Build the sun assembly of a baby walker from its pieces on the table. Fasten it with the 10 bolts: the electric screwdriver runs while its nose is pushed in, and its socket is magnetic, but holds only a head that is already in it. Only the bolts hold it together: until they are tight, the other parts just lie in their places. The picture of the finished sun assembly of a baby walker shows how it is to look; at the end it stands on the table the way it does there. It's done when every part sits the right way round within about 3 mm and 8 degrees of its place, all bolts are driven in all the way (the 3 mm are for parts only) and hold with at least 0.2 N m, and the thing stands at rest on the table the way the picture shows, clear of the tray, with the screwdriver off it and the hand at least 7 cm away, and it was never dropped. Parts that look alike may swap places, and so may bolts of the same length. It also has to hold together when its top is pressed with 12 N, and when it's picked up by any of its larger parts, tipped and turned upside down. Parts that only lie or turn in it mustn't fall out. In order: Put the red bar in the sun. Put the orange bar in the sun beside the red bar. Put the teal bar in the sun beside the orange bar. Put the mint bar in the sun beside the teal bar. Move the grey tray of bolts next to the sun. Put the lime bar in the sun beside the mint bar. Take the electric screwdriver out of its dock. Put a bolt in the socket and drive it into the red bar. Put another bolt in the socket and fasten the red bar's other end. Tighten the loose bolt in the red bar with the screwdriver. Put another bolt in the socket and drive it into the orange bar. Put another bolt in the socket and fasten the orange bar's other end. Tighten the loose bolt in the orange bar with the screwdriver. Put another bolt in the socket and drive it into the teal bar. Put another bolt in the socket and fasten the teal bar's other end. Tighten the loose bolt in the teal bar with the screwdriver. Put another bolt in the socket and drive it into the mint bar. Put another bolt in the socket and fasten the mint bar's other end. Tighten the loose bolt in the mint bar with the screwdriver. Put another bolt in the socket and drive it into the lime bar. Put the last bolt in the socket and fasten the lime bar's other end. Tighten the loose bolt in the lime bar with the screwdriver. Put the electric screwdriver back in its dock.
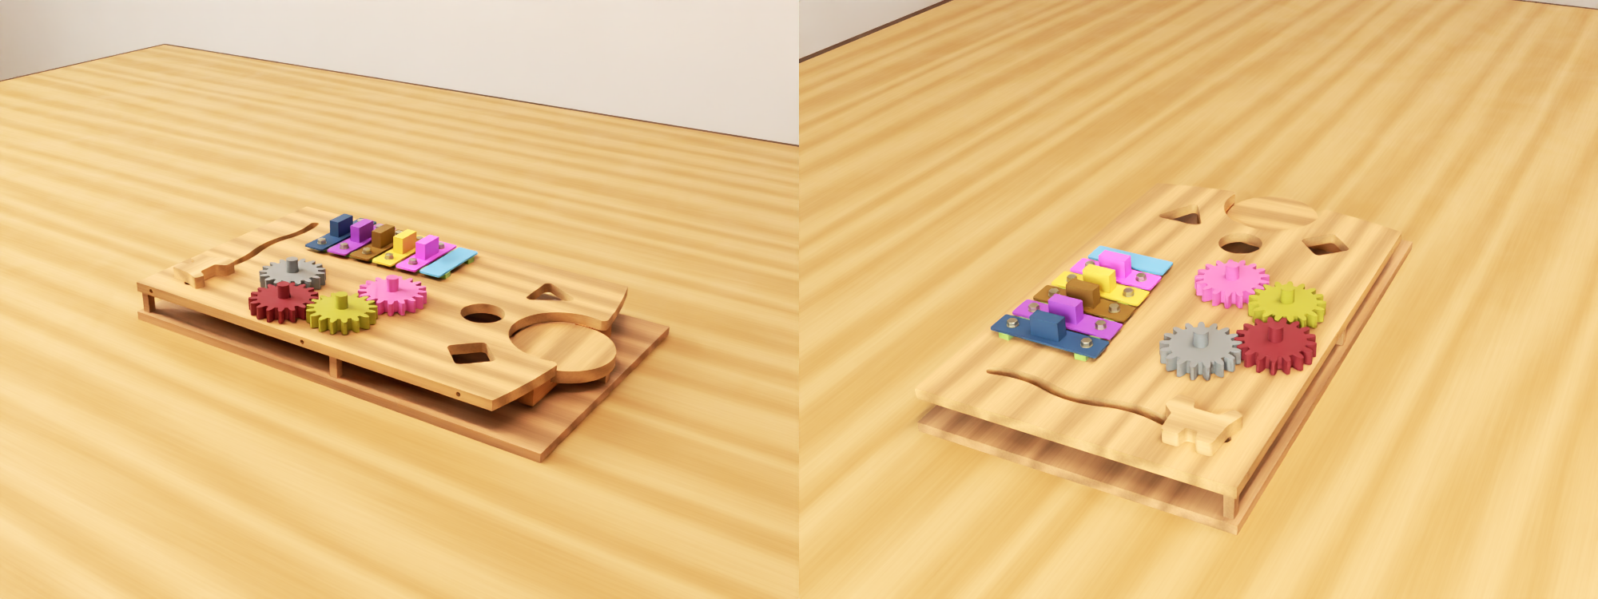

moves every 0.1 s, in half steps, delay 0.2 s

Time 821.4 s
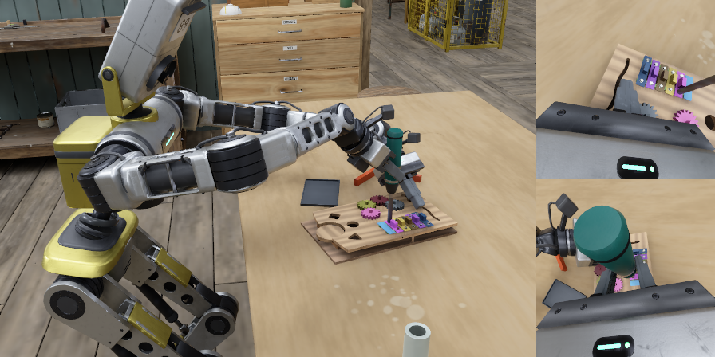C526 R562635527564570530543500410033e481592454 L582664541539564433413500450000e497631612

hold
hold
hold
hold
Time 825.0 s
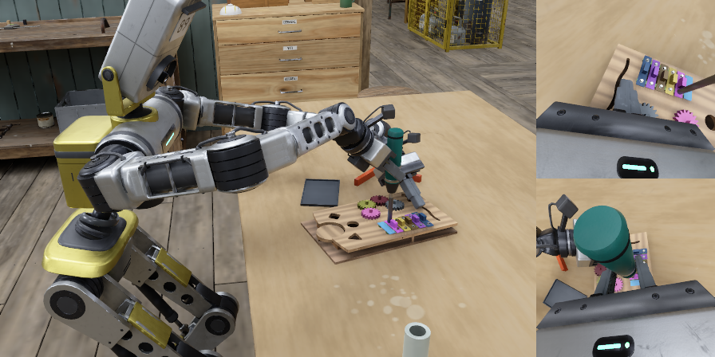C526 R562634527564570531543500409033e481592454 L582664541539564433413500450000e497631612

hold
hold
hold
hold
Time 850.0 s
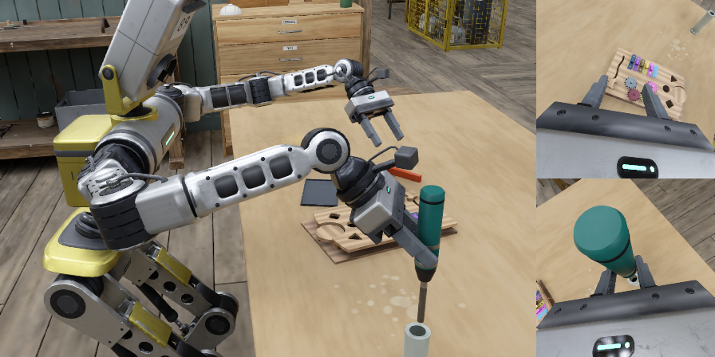C526 R552615417569570482475500403033e444594418 L566630564539563433414500449060e487618639

R499502502
hold
R500500500
hold
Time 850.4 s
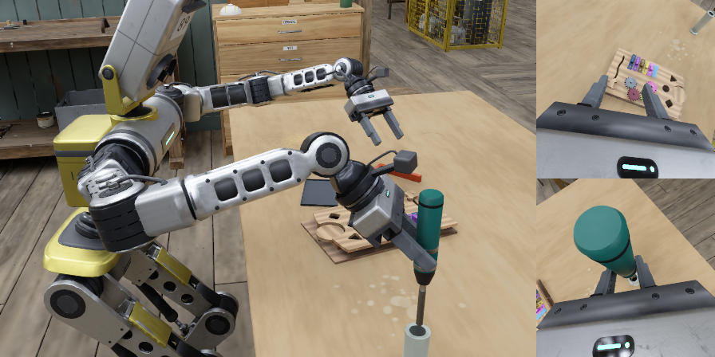C526 R552616417569570482475500403033e444595418 L566630564539563433414500449060e487618639

hold
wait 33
R497502500
R496506502
R497512500
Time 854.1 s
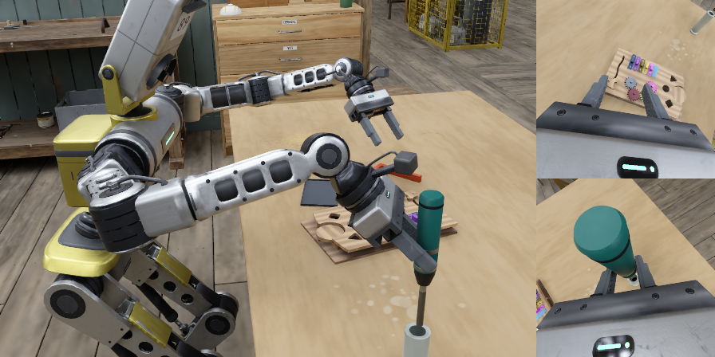C526 R551616417569570482475500403033e444595418 L566630564539563433414500449060e487618639

R497516500
R497522500
R497528500
R500536500
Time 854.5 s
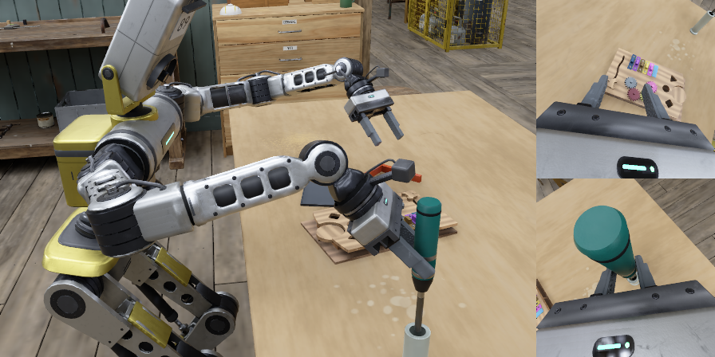C526 R551620417569570482475500403033e443597417 L566630564539563433414500449060e487618639

R500542500
R500544500
R499540502
R499536502
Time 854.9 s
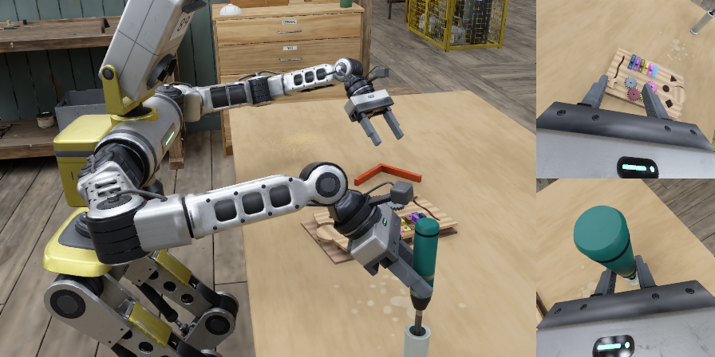C526 R551630417569570482475500403033e442600416 L566630564539563433414500449060e487618639

R499534502
R500528500
R499520502
R499514502
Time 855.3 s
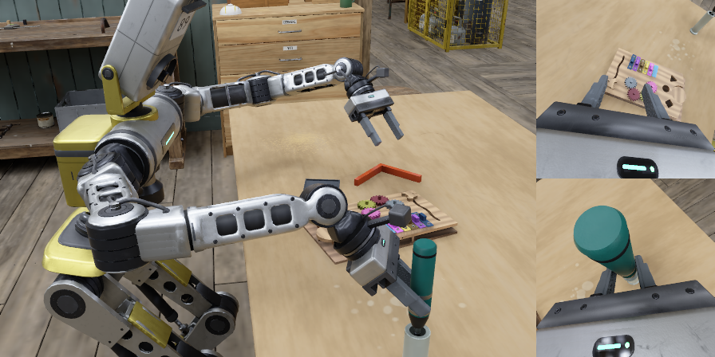C526 R551638417569570482475500403033e442602415 L566630564539563433414500449060e487618639

R498512499
R500508500
hold
R499500502
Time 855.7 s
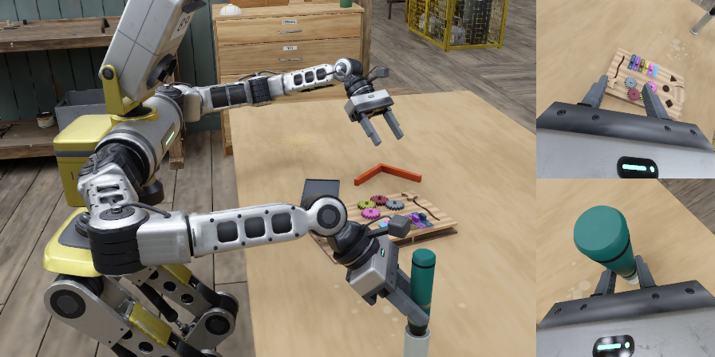C526 R551641417569570482475500403033e442603415 L566630564539563433414500449060e487618639

hold
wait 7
R500500500502500501527
hold
hold
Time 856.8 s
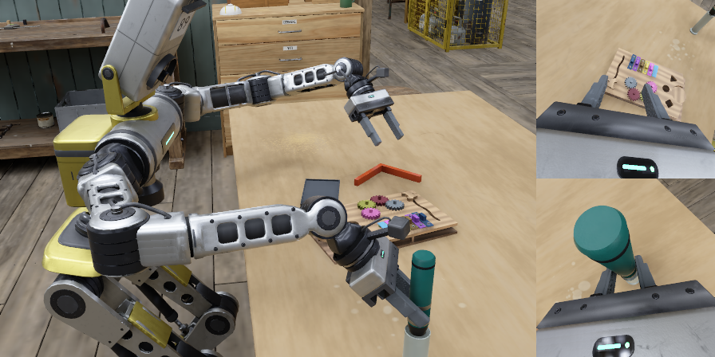C526 R551641417569570482475500403041e442603415 L566630564539563433414500449060e487618639

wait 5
R497498500
R490492502
R482482505
R474474509
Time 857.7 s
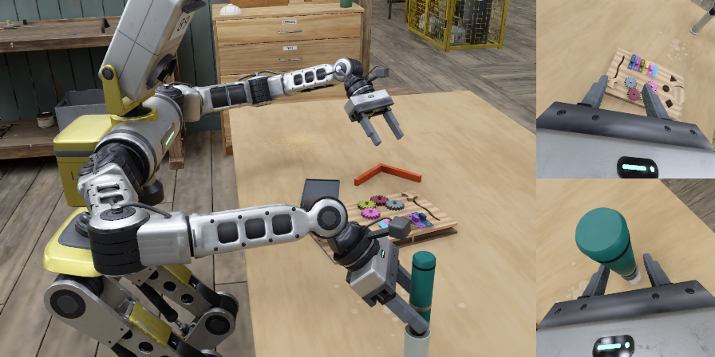C526 R551641417569570482475500403060e441603415 L566630564539563433414500449060e487618639

R465466509
R461460511
R461460511
R467468508
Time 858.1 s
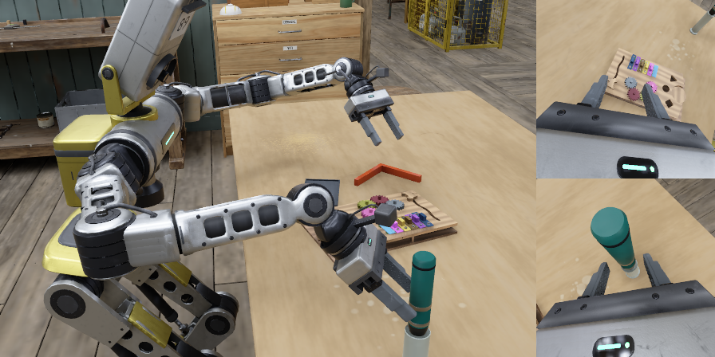C526 R544634419569570482475500403060e435603413 L566630564539563433414500449060e487618639

R478478504
R490490502
hold
hold
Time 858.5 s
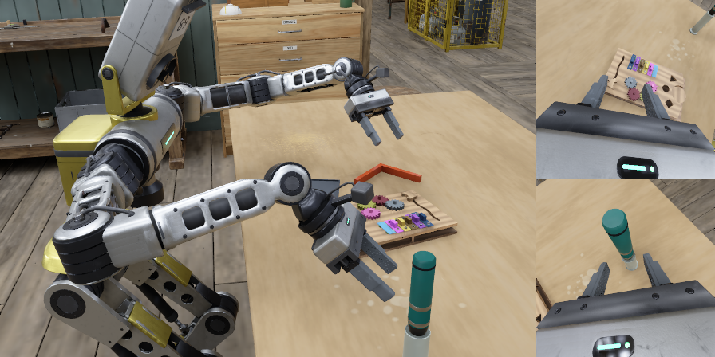C526 R538628420569570482475501403060e431604412 L566630564539563433414500449060e487618639

R501500498
hold
hold
hold
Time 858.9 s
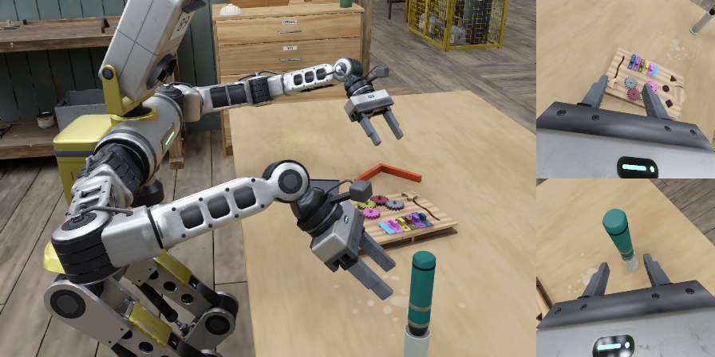C526 R538628420569570482475500403060e431603412 L566630564539563433414500449060e487618639

hold
hold
hold
hold
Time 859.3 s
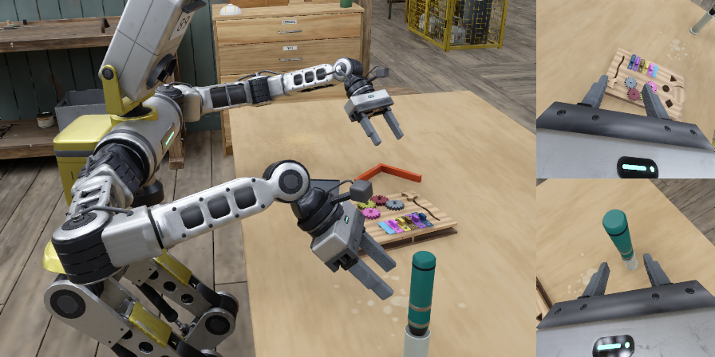C526 R538628420569570482475500403060e431603412 L566630564539563433414500449060e487618639

done
